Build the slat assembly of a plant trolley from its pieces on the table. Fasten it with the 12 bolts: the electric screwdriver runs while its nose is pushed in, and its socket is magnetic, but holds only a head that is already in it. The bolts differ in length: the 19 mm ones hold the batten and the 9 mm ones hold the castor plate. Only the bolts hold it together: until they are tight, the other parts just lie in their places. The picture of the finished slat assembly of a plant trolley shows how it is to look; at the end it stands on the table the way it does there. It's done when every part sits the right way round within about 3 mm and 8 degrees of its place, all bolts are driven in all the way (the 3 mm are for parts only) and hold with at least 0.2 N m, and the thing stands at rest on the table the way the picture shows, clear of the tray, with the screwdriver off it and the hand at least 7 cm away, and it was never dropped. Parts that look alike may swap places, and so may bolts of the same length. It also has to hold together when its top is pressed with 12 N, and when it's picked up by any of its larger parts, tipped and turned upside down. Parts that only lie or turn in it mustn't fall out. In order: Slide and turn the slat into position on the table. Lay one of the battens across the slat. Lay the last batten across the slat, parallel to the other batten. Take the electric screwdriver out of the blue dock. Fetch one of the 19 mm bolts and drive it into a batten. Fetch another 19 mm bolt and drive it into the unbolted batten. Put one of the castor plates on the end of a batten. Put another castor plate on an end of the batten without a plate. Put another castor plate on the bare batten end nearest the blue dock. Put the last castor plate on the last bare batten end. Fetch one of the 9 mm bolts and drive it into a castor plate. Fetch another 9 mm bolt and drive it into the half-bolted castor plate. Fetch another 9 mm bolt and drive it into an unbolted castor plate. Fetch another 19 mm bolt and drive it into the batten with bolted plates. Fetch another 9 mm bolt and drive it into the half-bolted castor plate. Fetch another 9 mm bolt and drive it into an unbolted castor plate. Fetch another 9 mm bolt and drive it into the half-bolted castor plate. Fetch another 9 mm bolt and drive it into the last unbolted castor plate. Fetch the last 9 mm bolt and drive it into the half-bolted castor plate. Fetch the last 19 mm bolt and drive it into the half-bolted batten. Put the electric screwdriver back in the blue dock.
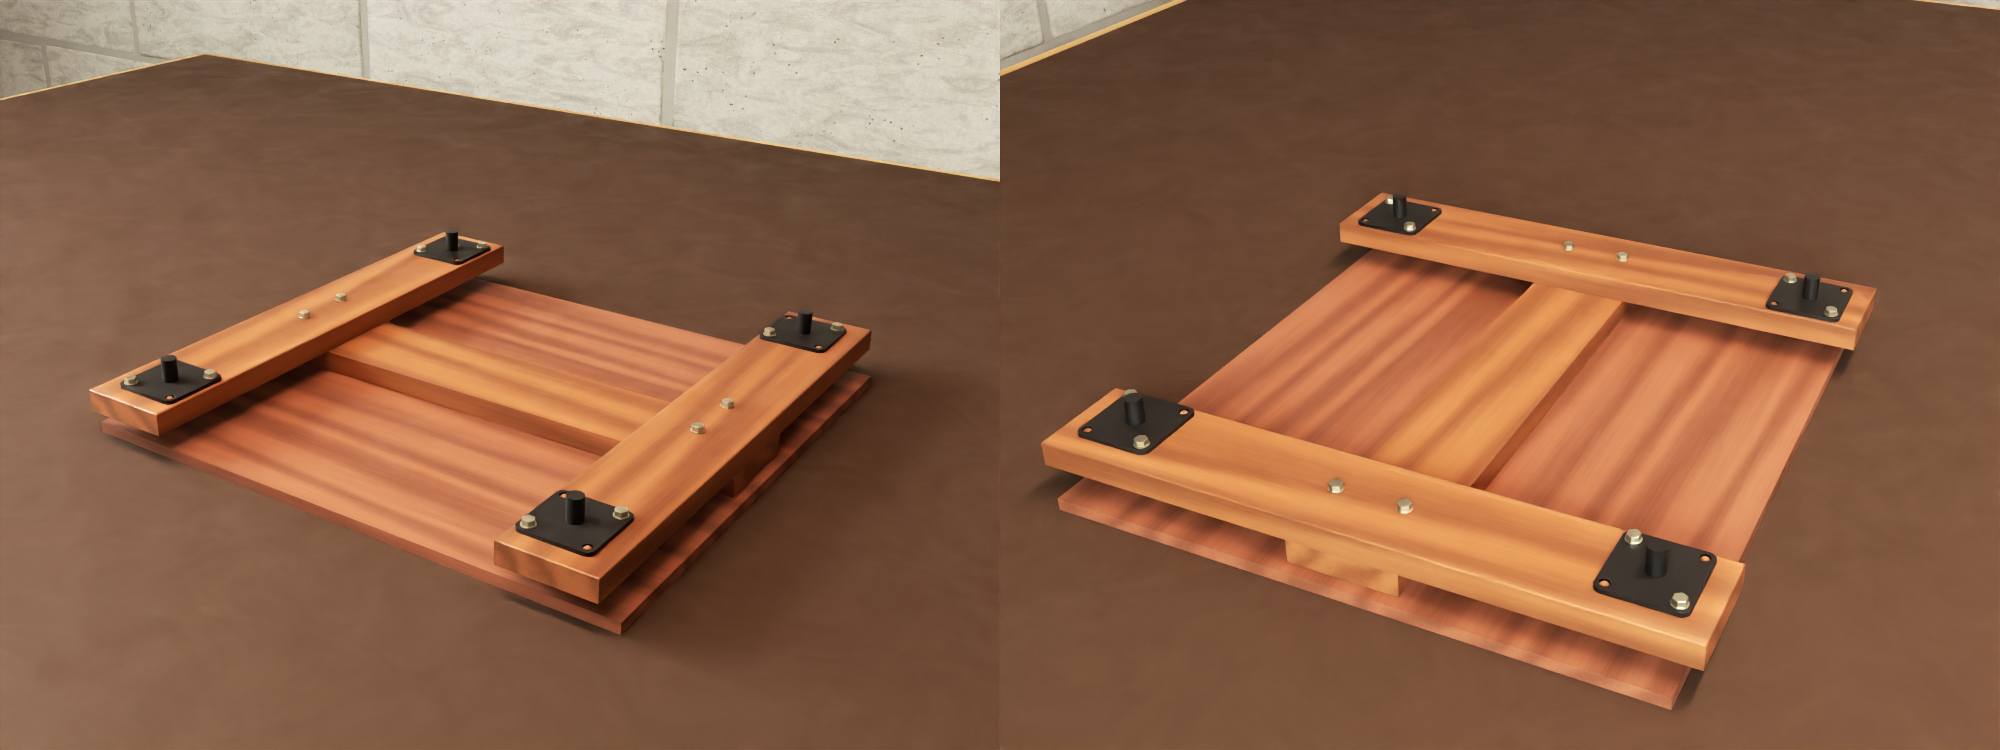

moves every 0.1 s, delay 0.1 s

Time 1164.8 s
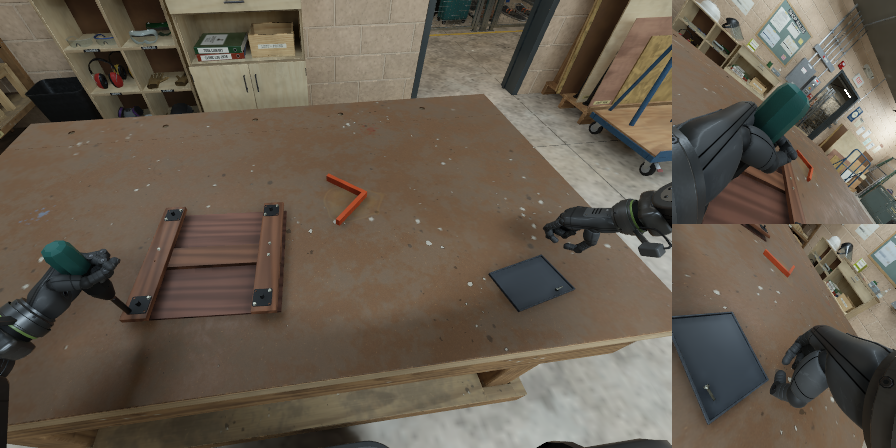C549 R620632348499600500428499569004t515527590i515551591m505537562r492534555l482533550e624557268 L413603322593502536536506407000t511463597i518477594m506467565r492468564l481469562e410620218

hold
Li503517484
Li504518483
hold
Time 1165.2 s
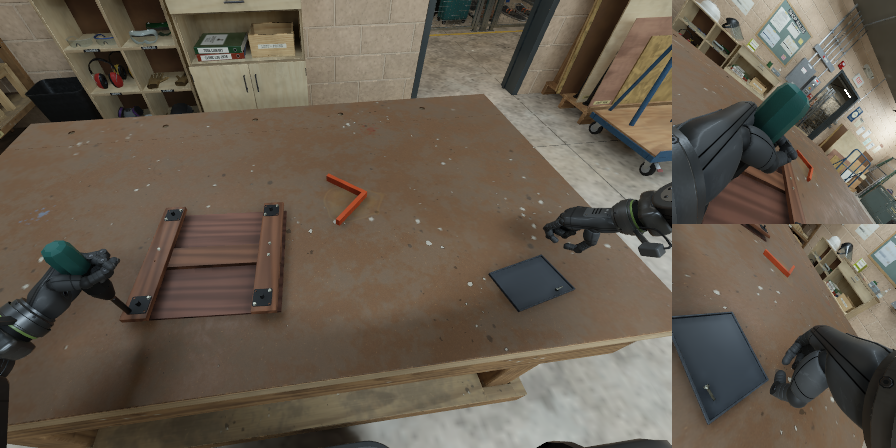C549 R620632348499600500428499569004t515527590i515551591m505537562r492534555l482533550e624557268 L413603322593502536536506407000t512463597i518477595m506467565r492468564l481469562e410620218

hold
hold
hold
hold
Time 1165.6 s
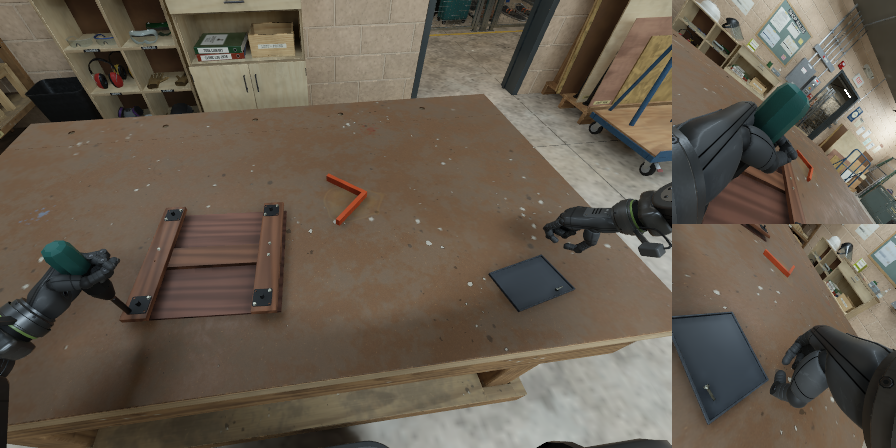C549 R620632348499600500428499569004t515527590i515551591m505537562r492534555l482533550e624557268 L413603322593502536536506407000t512463597i518477595m506467565r492468564l481469562e410620218

hold
hold
hold
hold
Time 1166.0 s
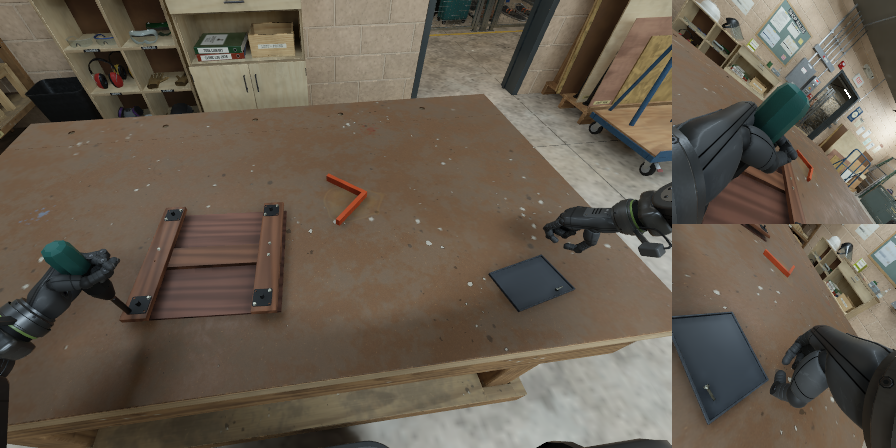C549 R620632348499600500428499569004t515527590i515551591m505537562r492534555l482533550e624557268 L413603322593502536536506407000t512463597i518477594m506467565r492468564l481469562e410620218

hold
Li503517484
hold
hold
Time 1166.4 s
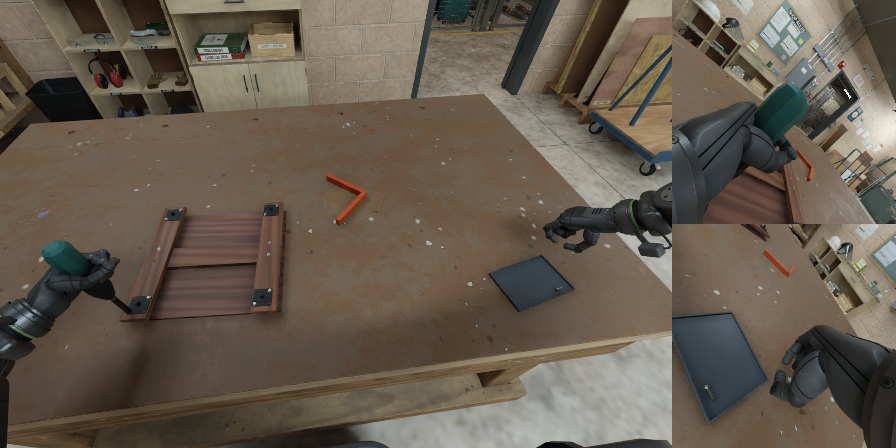C549 R620632348499600500428499569004t515527590i515551591m505537562r492534555l482533550e624557268 L413603322593502536536506407000t512463597i518478594m506467565r492468564l481469562e410620218

hold
Li504518483
hold
hold
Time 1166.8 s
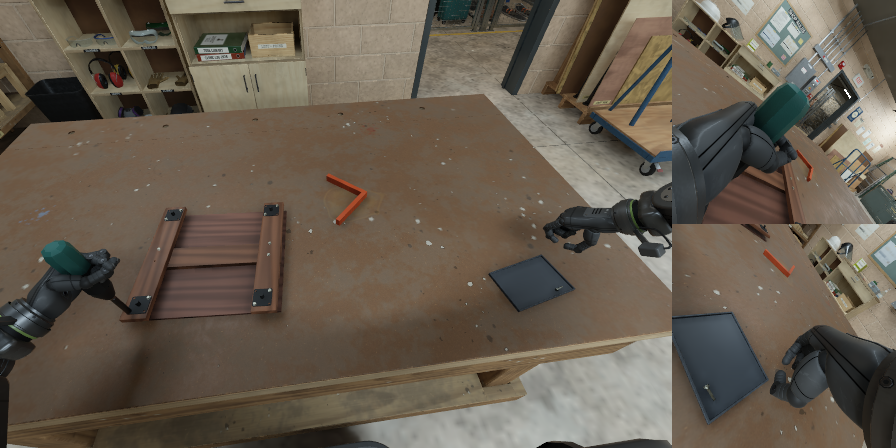C549 R620632348499600500428499569004t515527590i515551591m505537562r492534555l482533550e624557268 L413603322593502536536506407000t512463597i518477595m506467565r492468564l481469562e410620218

hold
hold
hold
hold
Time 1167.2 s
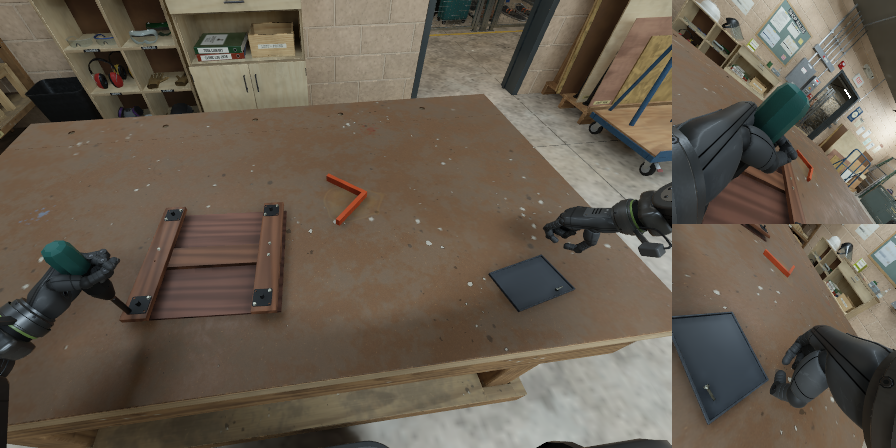C549 R620632348499600500428499569004t515527590i515551591m505537562r492534555l482533550e624557268 L413603322593502536536506407000t512463597i518477595m506467565r492468564l481469562e410620218

hold
hold
Li503517484
hold
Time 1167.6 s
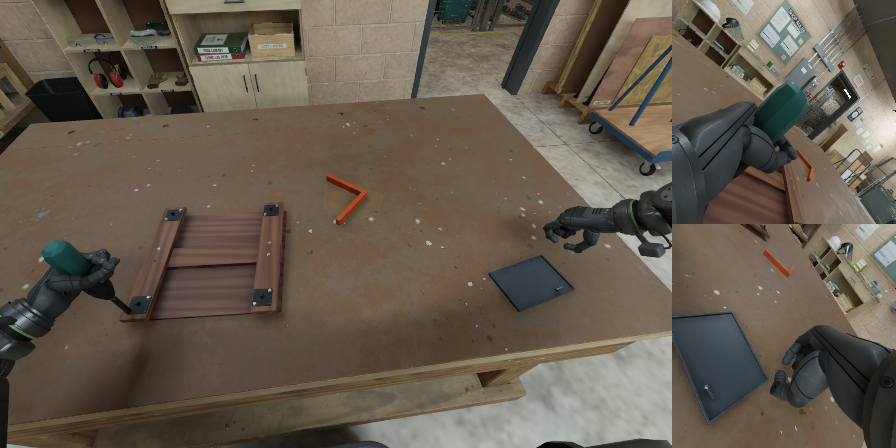C549 R620632348499600500428499569004t515527590i515551591m505537562r492534555l482533550e624557268 L413603322593502536536506407000t512463597i518478594m506467565r492468564l481469562e410620218

hold
Li504518483
hold
hold
